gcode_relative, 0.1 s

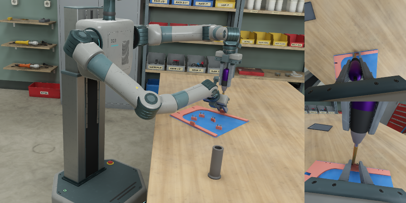R 601 308 28, 5 79 -61, 100 -6 0, 28. L 593 310 169, 0 0 -100, 100 -6 0, 34. Base. Camera 1167 -1331 632, -50 80 -33, 84 54 6

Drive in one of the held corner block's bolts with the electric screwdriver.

T1 G91 G1 X0.0 Y0.0 Z0.0 A0.0 B0.0 C0.0 S0.2
T2 G91 G1 X0.0 Y0.0 Z0.0 A0.0 B0.0 C0.0 S0.0
